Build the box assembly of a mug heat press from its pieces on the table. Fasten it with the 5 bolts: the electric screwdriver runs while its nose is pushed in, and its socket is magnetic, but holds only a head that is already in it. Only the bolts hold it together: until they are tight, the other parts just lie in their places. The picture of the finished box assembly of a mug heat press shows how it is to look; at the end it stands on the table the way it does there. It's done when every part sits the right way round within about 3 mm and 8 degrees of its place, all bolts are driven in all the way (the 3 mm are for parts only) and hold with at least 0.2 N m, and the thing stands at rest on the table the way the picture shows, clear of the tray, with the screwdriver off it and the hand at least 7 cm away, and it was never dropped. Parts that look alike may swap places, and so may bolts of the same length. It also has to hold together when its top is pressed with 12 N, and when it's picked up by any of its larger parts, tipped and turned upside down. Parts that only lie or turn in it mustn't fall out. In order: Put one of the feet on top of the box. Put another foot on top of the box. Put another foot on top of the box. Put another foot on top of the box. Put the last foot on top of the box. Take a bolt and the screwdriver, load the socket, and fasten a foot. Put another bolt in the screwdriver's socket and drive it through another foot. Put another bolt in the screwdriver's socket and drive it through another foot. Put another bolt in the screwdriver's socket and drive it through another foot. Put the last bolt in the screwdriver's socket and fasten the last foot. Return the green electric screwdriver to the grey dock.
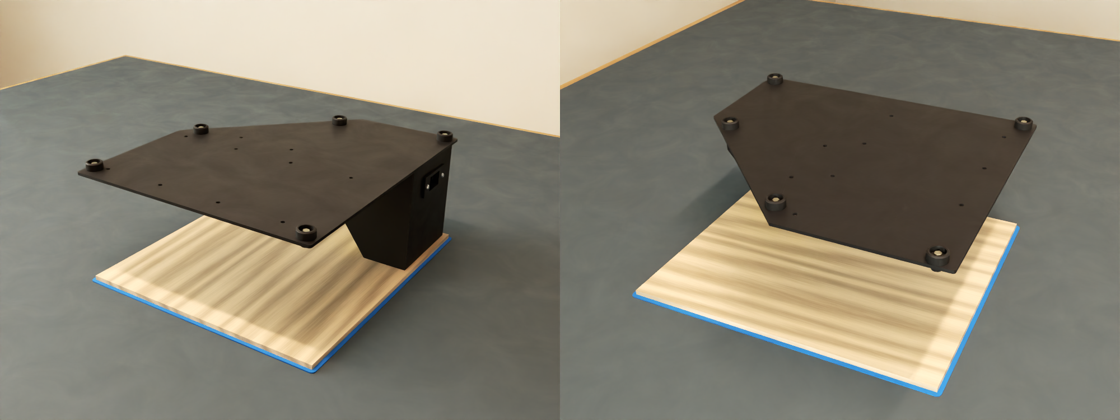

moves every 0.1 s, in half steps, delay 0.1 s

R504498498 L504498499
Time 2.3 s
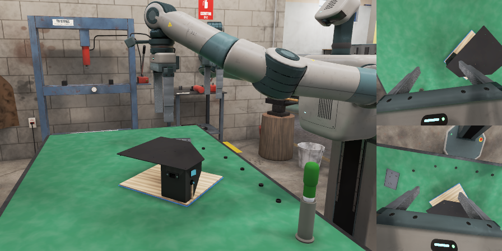C514 R524548569500600500528500404128e528518644 L479547458500600500472500596128e551513426

hold
hold
R502498500
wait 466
R504496498
R504490498 L504490498
R504478498e498482498 L504478498e499480504
R502462500e498466498 L504462498
R502448500e498450500 L504448499e499448504
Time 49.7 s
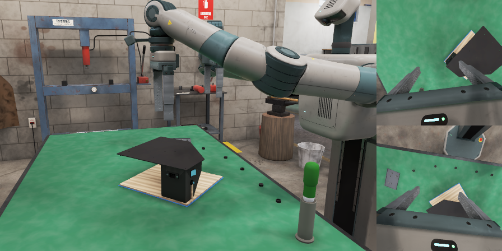C514 R524546569500600500528500404128e527517644 L479545458500600500472500596128e551512426

R504438499e498442498 L504438499e497440504
R504428498e498432498 L504430499e497432506
R504420498e498424496 L502420498e497422504
R504416498e498418498 L504416498e497418504
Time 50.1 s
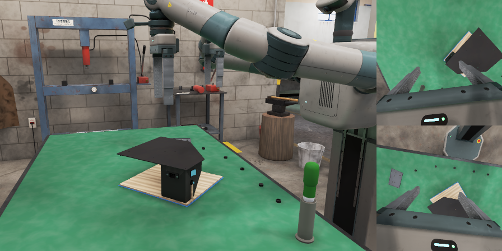C514 R524534569500600500528500404128e528507644 L479533458500600500472500596128e551502426

R504414498e496418499 L504412499e496414502
R504414499e496418499 L504414499e494416501
R502418500e494422499 L502418500e494420501
R502424500e494426499 L502424498e492428499
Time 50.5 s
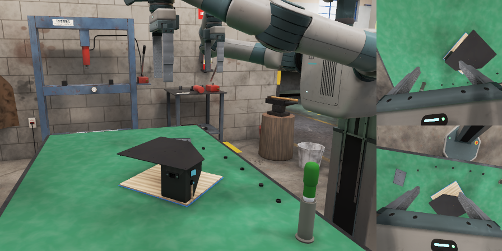C514 R524519569500600500528500404128e528492644 L480518458500600500472500596128e552487427

R502434498e492436499 L504434499e492438497
R504446498e490448499 L504446498e489448495
R504460498e490462499 L504460499e489462495
R504474499 L502474498e489476495
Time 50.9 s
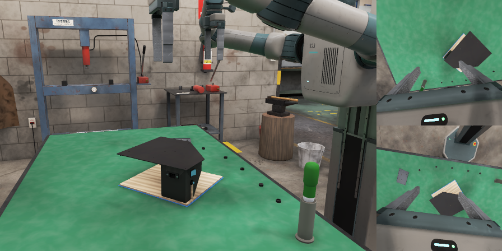C514 R524508569500600500528500404128e528480644 L480507458500600500472500596128e552475427

Re492490501
Le492498499
Re493506495 L504500499
hold
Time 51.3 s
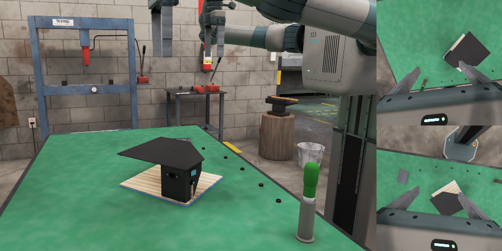C514 R524506569500600500528500404128e528477644 L479505458500600500472500596128e551471426

R504498498
hold
hold
B500499499
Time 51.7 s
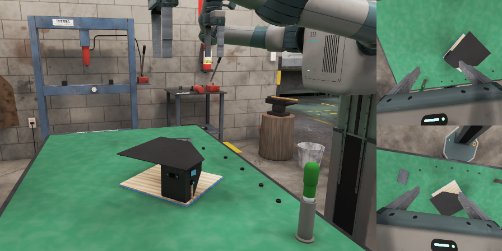C514 R524506569500600500528500404128e528477644 L479505458500600500472500596128e551473426

B500490494
B500476486
B500461478
B500452471
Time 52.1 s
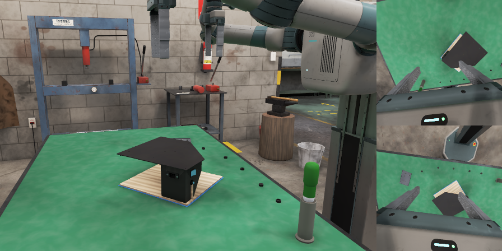C514 R524506573500600501526501403128e528477650 L477506463500600501474499597128e548473432

B499448469
B499451471
B500461477
B500476484
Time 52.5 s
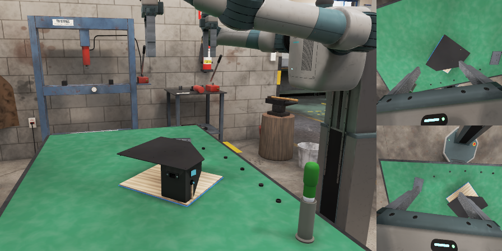C514 R522507608500600499517499402128e534477680 L466505502500600499483501598128e535473462

B500489492
B501489493
B504477486
B505461477
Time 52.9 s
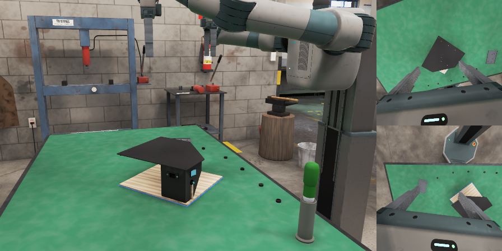C514 R523506616500600501514501401128e536477691 L463506513500600501486499599128e530473472

B506451471
B506447469
B506451471
B505462478
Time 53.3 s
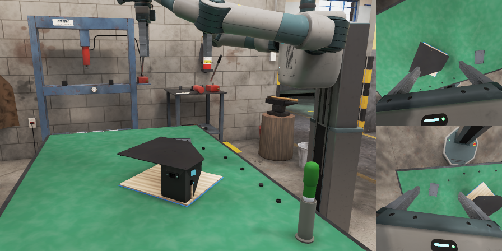C514 R523507651500600499505499400128e543477718 L454505553500600499495501600128e518472501

B503478487
hold
hold
hold
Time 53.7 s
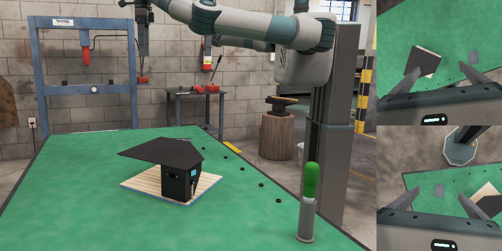C514 R524506660500600500502500400128e545476731 L452505564500600499498501600128e513473515

hold
hold
hold
hold
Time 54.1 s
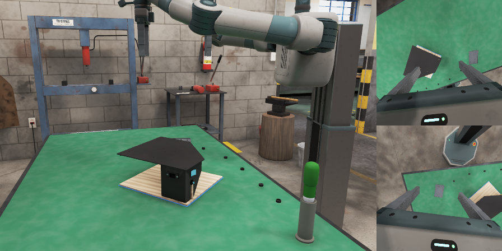C514 R524506661500600500502500400128e547477732 L452505565500600500498500600128e513473516

hold
hold
hold
hold
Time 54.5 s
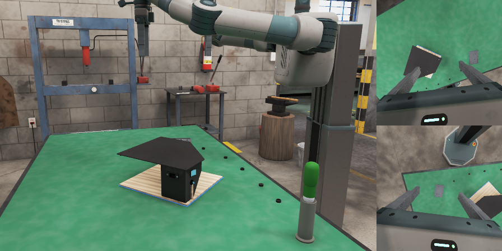C514 R524506660500600500502500400128e546477732 L452505564500600500498500600128e513473516

hold
hold
L503498496
hold
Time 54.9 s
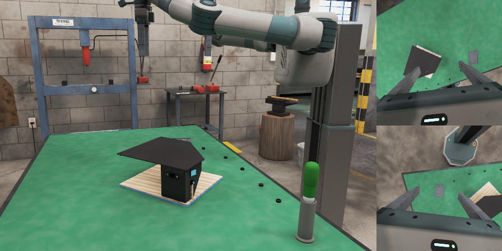C514 R524506661500600500502500400128e547477732 L452505565500600500498500600128e513473516

hold
hold
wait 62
L506500497
L515510492
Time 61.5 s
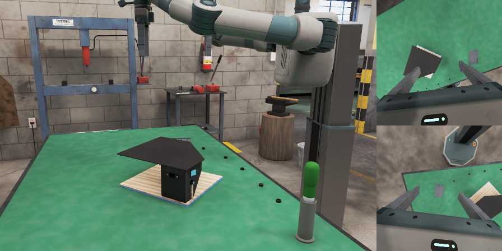C514 R524506660500600500502500400128e547477732 L452505564500600500498500600128e513473516

L530524484502498498500e505512461
L553544473503496496500e513514426
L572560462503494496500e523508400
L587574456505492493500e532504389
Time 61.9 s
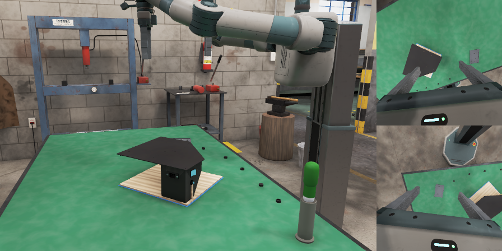C514 R524506661500600500502500400128e547477732 L456509563501600500497500600128e514474509

L591578454505490491500e538496390
L593576454506490487500e539498398
L593576456506490487500
L593578458508490487500
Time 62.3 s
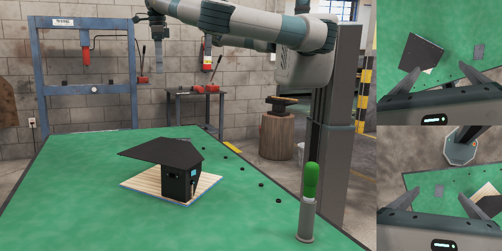C514 R524506660500600500502500400128e547477732 L469521556503600502493498600128e520474489

L591580458508488487500
L591578456506488485500e541552426
L593578456506488485460
L593578458506488485460
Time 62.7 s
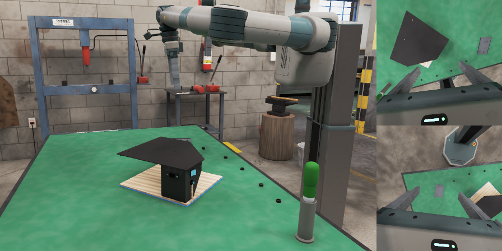C514 R524506660500600500502500400128e547477732 L487537548511599507485495599128e528482474

L591578458506486485460
L589578458506486483460
L589578458506486483462
L589578458506488483500
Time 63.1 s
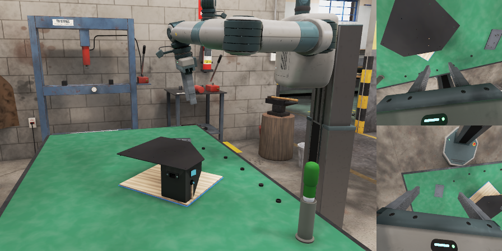C514 R524506660500600500502500400128e546477732 L503551540519598512476493597048e537491462

L589576456504488485500e560540446
L587576458504488485500
L587576458504486485500
L588578460504488483500
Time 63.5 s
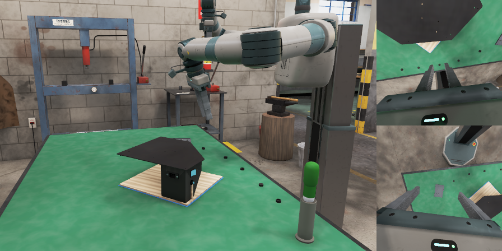C514 R524506660500600500502500400128e546477732 L518565533527595516468493595036e548499451

L587576458504488483500
L587576458502488484500
L589576458502488486500
L589576456502490488500
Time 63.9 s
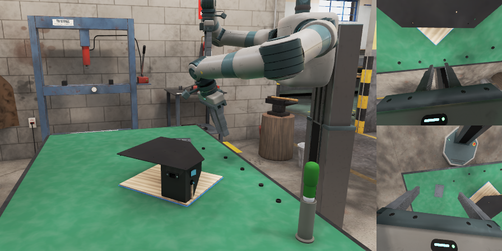C514 R524506660500600500502500400128e547477732 L533579526535591521460494592036e559506443

L589578456502490488500
L587578456502490488500e559516472
L585578459500490488500
L585580459500492488500
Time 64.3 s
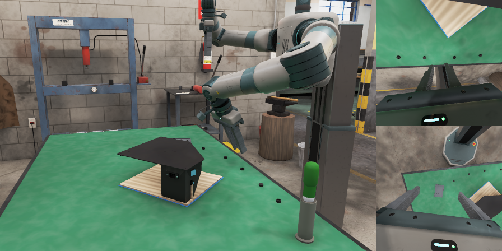C514 R524506660500600500502500400128e547477732 L547592519540589524455496589036e572510437

L584580461501492490500
L574578466501494492500
L561572472501496494500
L540560483499498496500
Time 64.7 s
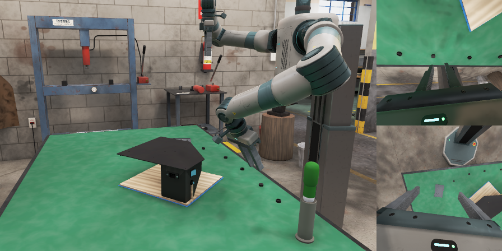C514 R524506660500600500502500400128e546477732 L563608511545585527449499586036e581513434

L521546491
L508526499
hold
hold
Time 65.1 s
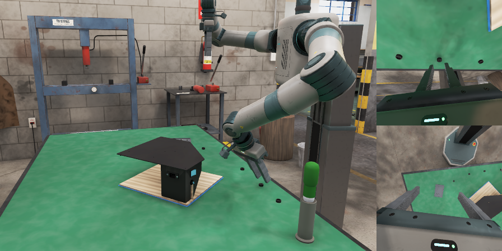C514 R524506660500600500502500400128e546477732 L568617509547584528449500586036e583516434

hold
hold
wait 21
L500502502
L501508504
